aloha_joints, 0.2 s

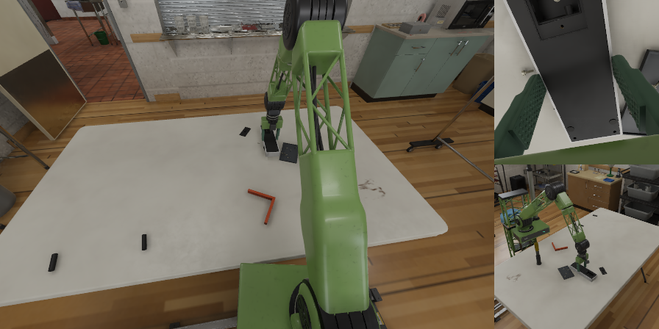R joints -7 47 102 -1 32 0, 869 93 39, 0 0 -100, 12 -99 0, 72. Torso joints 587. Base. Head 2 48. Camera 18 197 747, 67 2 -74, 3 -100 0
[-0.116, 0.814, 1.776, -0.012, 0.557, -0.005, 0.70, 0.587, 0.000, 0.000, 0.000, 0.034, 0.836]

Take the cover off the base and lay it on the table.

[-0.119, 0.819, 1.777, -0.027, 0.551, 0.010, 0.62, 0.587, 0.000, 0.000, 0.000, 0.034, 0.836]
